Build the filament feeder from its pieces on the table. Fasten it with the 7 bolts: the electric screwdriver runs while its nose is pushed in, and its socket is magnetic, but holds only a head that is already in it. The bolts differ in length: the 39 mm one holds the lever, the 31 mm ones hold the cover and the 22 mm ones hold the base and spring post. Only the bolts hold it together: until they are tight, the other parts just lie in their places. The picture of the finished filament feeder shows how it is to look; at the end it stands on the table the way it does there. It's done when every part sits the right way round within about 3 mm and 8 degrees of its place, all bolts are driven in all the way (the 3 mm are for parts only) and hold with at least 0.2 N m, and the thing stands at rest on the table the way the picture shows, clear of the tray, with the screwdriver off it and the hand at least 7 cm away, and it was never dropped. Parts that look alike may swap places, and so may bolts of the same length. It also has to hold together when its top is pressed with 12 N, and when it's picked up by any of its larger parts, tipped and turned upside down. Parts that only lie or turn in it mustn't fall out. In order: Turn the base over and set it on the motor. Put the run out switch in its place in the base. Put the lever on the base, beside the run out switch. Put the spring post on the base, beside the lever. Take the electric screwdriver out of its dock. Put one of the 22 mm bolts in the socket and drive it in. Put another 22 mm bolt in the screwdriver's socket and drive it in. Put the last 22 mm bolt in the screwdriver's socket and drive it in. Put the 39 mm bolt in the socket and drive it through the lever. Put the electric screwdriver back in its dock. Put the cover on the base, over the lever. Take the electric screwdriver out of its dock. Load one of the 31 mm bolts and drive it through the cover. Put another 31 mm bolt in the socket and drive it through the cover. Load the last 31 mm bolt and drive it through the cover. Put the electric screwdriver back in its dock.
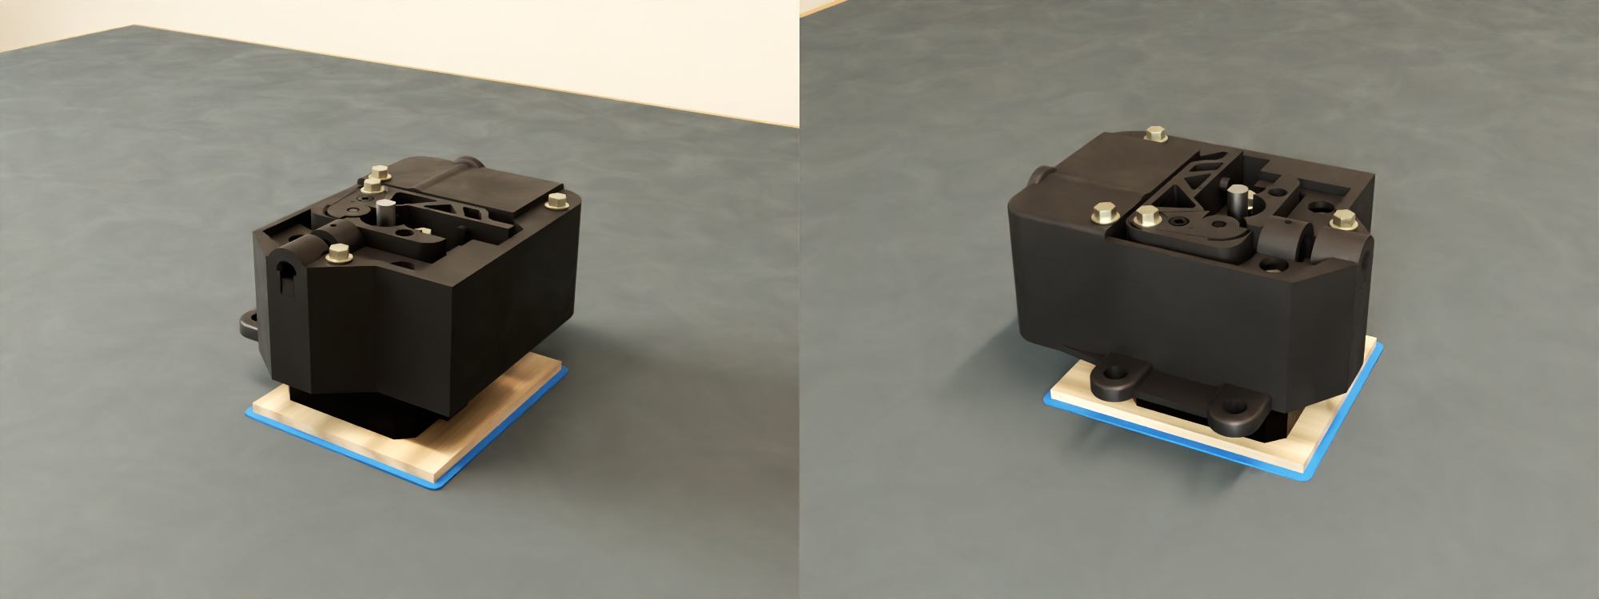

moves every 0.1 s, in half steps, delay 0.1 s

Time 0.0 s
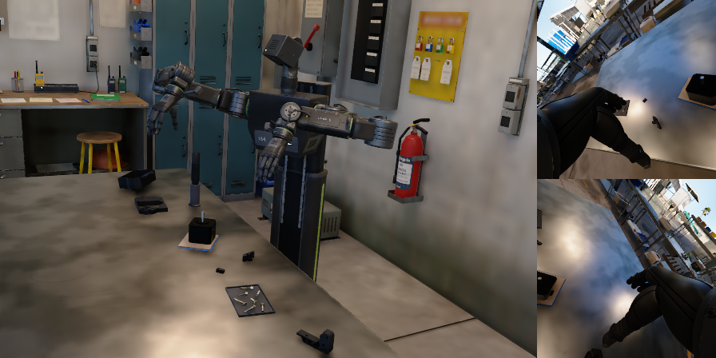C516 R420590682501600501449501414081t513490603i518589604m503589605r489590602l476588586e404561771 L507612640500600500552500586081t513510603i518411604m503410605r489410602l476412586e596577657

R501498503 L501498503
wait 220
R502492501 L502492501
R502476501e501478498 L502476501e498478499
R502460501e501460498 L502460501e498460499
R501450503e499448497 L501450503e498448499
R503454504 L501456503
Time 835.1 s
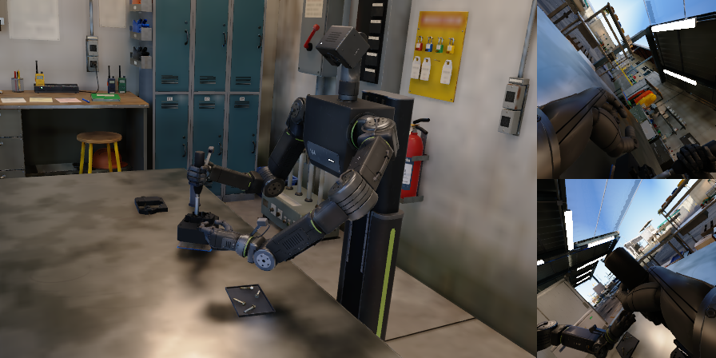C516 R461615641565495424425482436000t531554586i517529561m504527561r492523558l482523558e513643725 L469636595451480585587498550008t514476590i515445592m505464562r492466555l482467550e559596550

R502448501m500511485
R504458500i501509481
hold
R502488501r499513483
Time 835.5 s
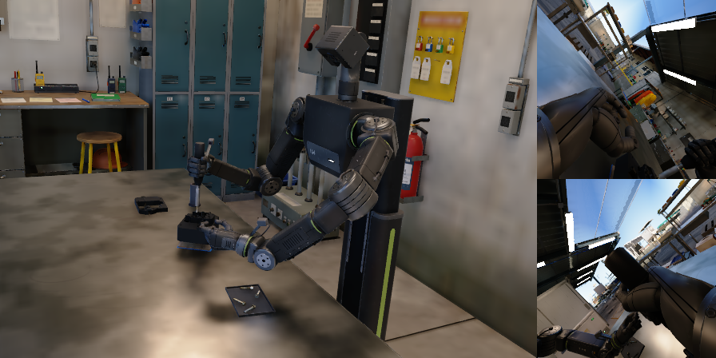C516 R462608640565494424425482437000t531554586i516529561m504527561r492523558l482523558e510642726 L469636595451480585587498550008t514476590i515445592m505464562r492466555l482467550e559596550

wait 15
Rm500511485
hold
hold
hold
hold
hold
hold
hold
hold
hold
hold
hold
hold
Rt498509495
hold
Rl500512478
Rt498509494
hold
hold
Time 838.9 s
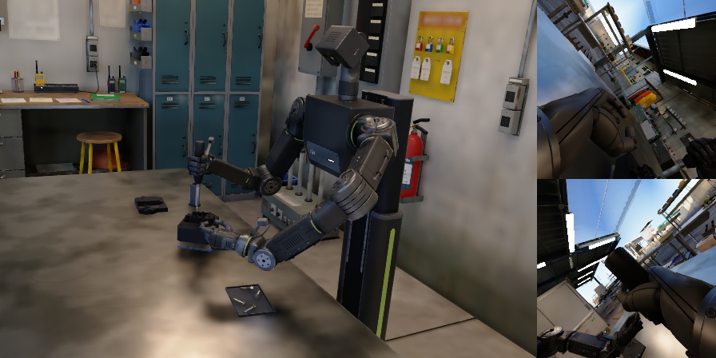C516 R461607640565494424425482437000t531554586i516529561m505527561r493523558l483523558e510642726 L469636595451480585587498550008t514476590i515445592m505464562r492466555l482467550e559596550

hold
hold
Rl499511479
Rr498513484
hold
Rl499511479
hold
hold
hold
hold
hold
hold
Rl498511479
hold
hold
Rr499513484
hold
hold
Rt497509494l499512479
hold
hold
hold
hold
Rl499512479
hold
Rr499513483
hold
hold
hold
hold
hold
Rr498513483
hold
hold
hold
hold
hold
hold
hold
hold
Rt498509495
hold
hold
hold
hold
hold
hold
hold
hold
hold
hold
Rm500511486
hold
hold
hold
hold
hold
Rt497510493
hold
hold
hold
Rt498509494
hold
hold
Rm499511485
hold
hold
Rm500511485
hold
hold
hold
hold
hold
Rt497509495
hold
hold
hold
hold
Rr499513483
hold
hold
Rt498509494
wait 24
Rr498513483
hold
Rm500511484
hold
hold
hold
hold
hold
Rm500511485
hold
hold
hold
hold
hold
hold
Rl498511480
hold
hold
hold
Rl499512480
hold
hold
hold
hold
hold
hold
hold
Rr499513484
Rt497509494l499512479
hold
hold
hold
hold
hold
hold
hold
hold
hold
hold
hold
Rt498509495
hold
hold
hold
Rr498513483
hold
hold
hold
hold
hold
hold
hold
Rr499513483
hold
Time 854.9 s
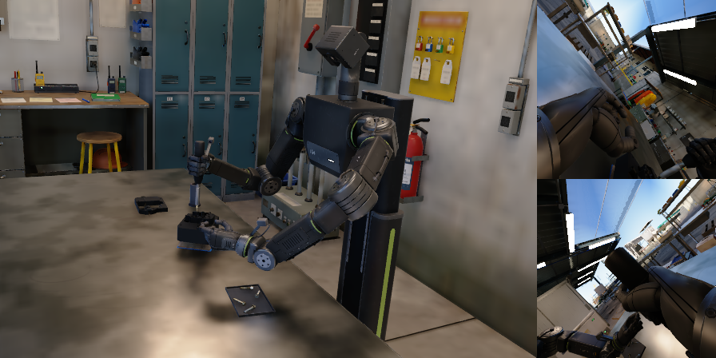C516 R461607640565494424425482437000t531554587i516529561m504527561r493523558l482523558e510642726 L469636595451480585587498550008t514476590i515445592m505464562r492466555l482467550e559596550

hold
Rm499511486
Rt498510493
hold
hold
hold
Rm500511485
hold
hold
hold
Rt497509494
hold
hold
hold
hold
Rt498509495
hold
hold
hold
hold
hold
hold
hold
Rr498513483
hold
Rm500511485
hold
hold
hold
hold
hold
hold
hold
hold
hold
hold
hold
hold
hold
hold
Rt497510493
Rr499513483
hold
hold
hold
hold
hold
Rt498509494
hold
Rt498509495
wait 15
Rt497510493
hold
hold
Rm500511484
hold
hold
hold
hold
Rr498513483
Rt498509495
hold
Rm500511485
hold
hold
hold
hold
hold
hold
hold
hold
hold
Rt497510493
hold
Rm499511485
hold
hold
hold
hold
Rm500511485
hold
Rr499513483
hold
Rt498509495
hold
hold
hold
hold
hold
hold
hold
hold
hold
Rt498510493
Rm500511485
hold
hold
hold
hold
Rt497509494
hold
hold
hold
hold
Rl499511480
hold
hold
hold
hold
hold
hold
hold
hold
hold
hold
hold
R501502503
R500508504
R500512504m500511486
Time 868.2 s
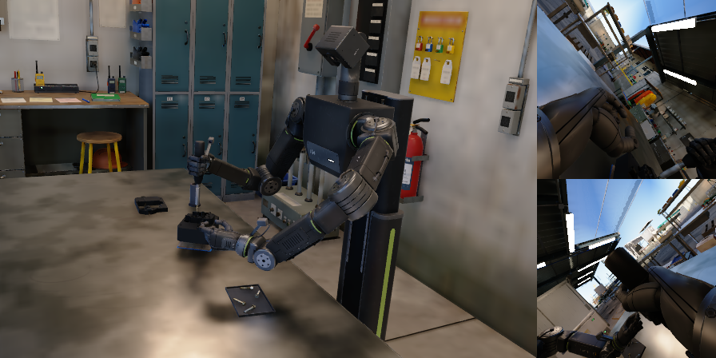C516 R461607640565494424425482437000t531554586i516529561m505527561r493523558l482523558e510642726 L469636595451480585587498550008t514476590i515445592m505464562r492466555l482467550e559596550

R502512505
R503508504
R503506504
hold
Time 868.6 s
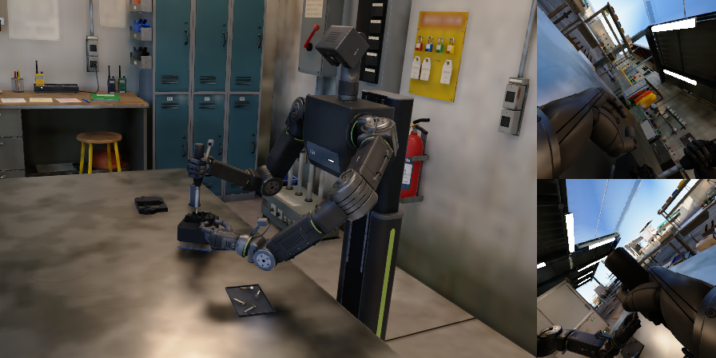C516 R461609641565494424425482437000t531554586i516529561m505527561r493523558l482523558e511642726 L469636595451480585587498550008t514476590i515445592m505464562r492466555l482467550e559596550

hold
hold
Rr498513483
R502498501
hold
hold
Rm500511485
hold
hold
hold
Rt498509495
hold
hold
hold
Rm499511485
hold
hold
hold
Rm500511485l499511479
hold
hold
hold
hold
hold
hold
Rr499513484
hold
hold
Rt497510493
hold
hold
hold
Rt498509494
Rm500511485
hold
hold
hold
hold
hold
hold
hold
hold
hold
Rr498513483
hold
hold
Rt497509495
hold
hold
Rr499513483
hold
hold
hold
hold
hold
Rt498509494
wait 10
Rm500511484
hold
hold
hold
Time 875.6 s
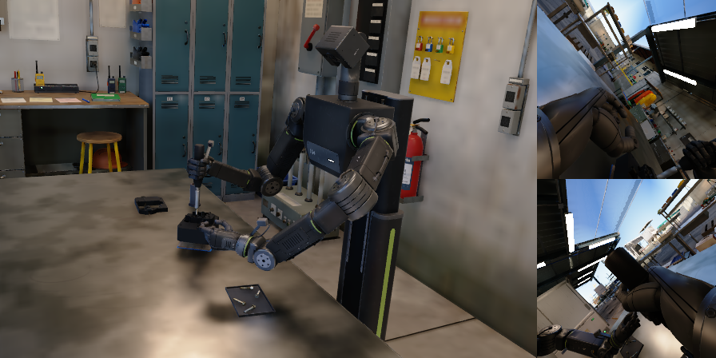C516 R461610641565494424425482437000t531554586i516529561m504527561r493523558l482523558e511642726 L469636595451480585587498550008t514476590i515445592m505464562r492466555l482467550e559596550

hold
hold
hold
hold
Rm500511485
hold
hold
Rr498513483
hold
hold
hold
hold
hold
hold
hold
hold
Rm499511485
hold
hold
hold
Rm500511485
hold
hold
hold
hold
Rr499513483
hold
hold
hold
hold
hold
hold
hold
hold
hold
hold
hold
hold
hold
Rm500511485
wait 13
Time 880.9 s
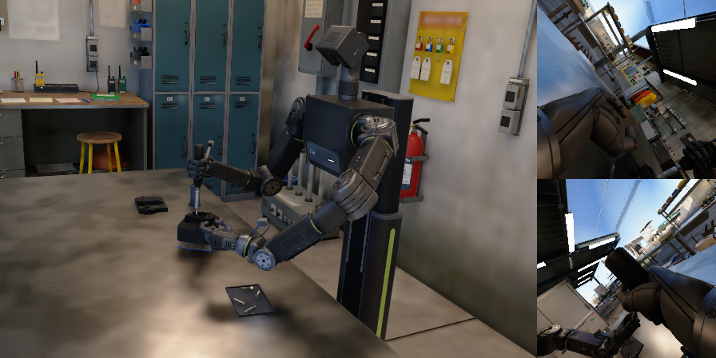C516 R461610641565494424425482437000t531554586i516529561m505527561r493523558l482523558e511642726 L469636595451480585587498550008t514476590i515445592m505464562r492466555l482467550e559596550

Rt497509494
hold
hold
hold
hold
hold
hold
Rm500511486
hold
hold
hold
hold
Rt498509495
hold
hold
hold
Rm500511485r498513483
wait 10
Rt498510493l499512479
hold
hold
Rm499511485
hold
hold
hold
Rm500511485
Rt497509494
hold
hold
hold
Rr499513484
hold
Rt498509495
hold
hold
hold
hold
hold
hold
hold
hold
Rm500511485
hold
hold
hold
hold
hold
hold
Rr498513483l499511480
hold
hold
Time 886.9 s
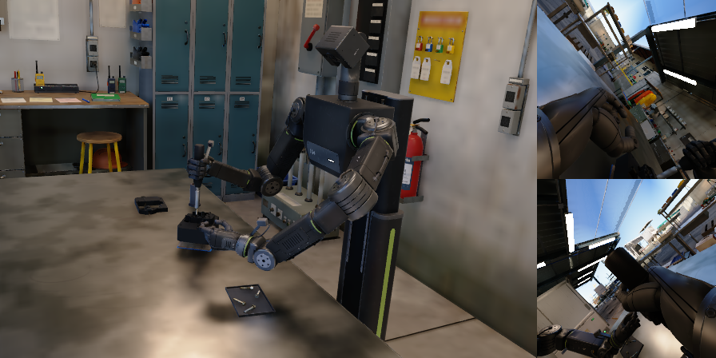C516 R461610641565494424425482437000t531554587i516529561m505527561r493523558l482523558e511642726 L469636595451480585587498550008t514476590i515445592m505464562r492466555l482467550e559596550

hold
hold
hold
Rt497510493r499513483
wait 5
Rt498509494
hold
hold
Rt498509495
hold
hold
R503498499
R504500497
R504502497
R504502500
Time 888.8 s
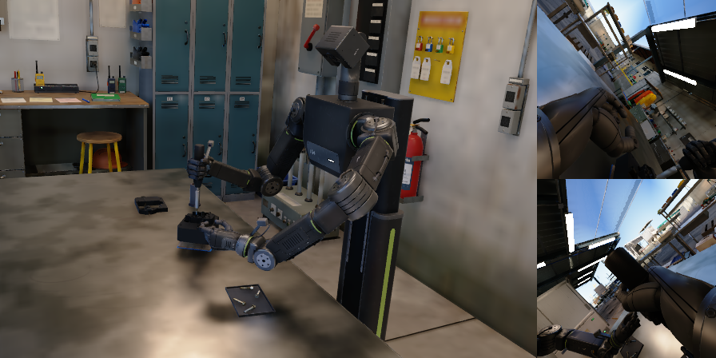C516 R461610641565494424425482437000t531554587i516529561m505527561r493523558l482523558e511642726 L469636595451480585587498550008t514476590i515445592m505464562r492466555l482467550e559596550

R504502502
R504502502
R504502502
R502504501
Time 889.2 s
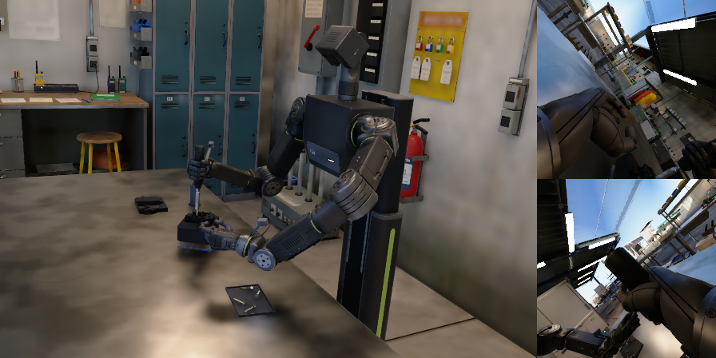C516 R461611641565494424425482437000t531554587i516529561m505527561r493523558l482523558e511643726 L469636595451480585587498550008t514476590i515445592m505464562r492466555l482467550e559596550

Rt497510494l498511479
R504502502m500511484
hold
R505500503
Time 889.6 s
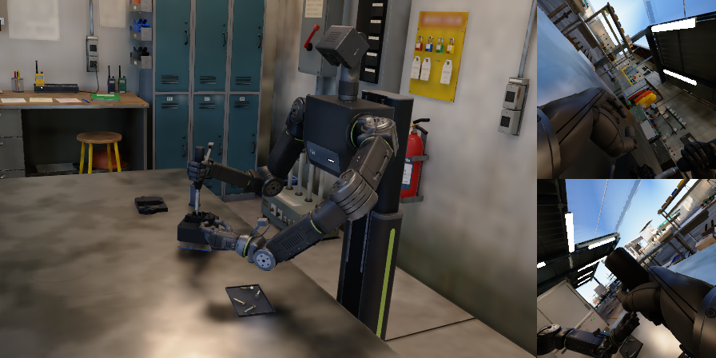C516 R461612641565494424425482437000t531553587i516529561m505527561r493523558l482523558e512643725 L469636595451480585587498550008t514476590i515445592m505464562r492466555l482467550e559596550

R504500502
R504502502r498513483
R504502502l499512479
R504502502
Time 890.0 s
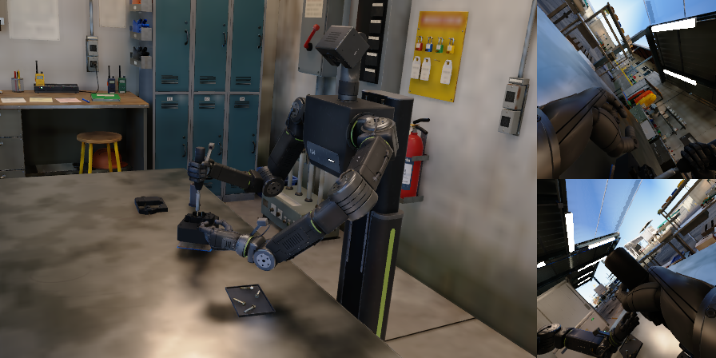C516 R462612641565494424425482437000t531553587i516529561m505527561r493523558l482523558e512643726 L469636595451480585587498550008t514476590i515445592m505464562r492466555l482467550e559596550

hold
Rt498510493m500511485
hold
R502498501
Rl499512479
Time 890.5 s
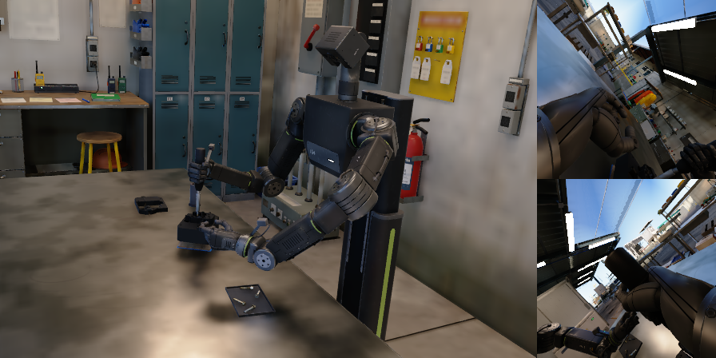C516 R462613641565494424425482437000t531554586i516529561m505527561r493523558l482523558e513643726 L469636595451480585587498550008t514476590i515445592m505464562r492466555l482467550e559596550

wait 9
Rm499511485r499513483
hold
Rt497509494
hold
Rm500511485
hold
hold
hold
hold
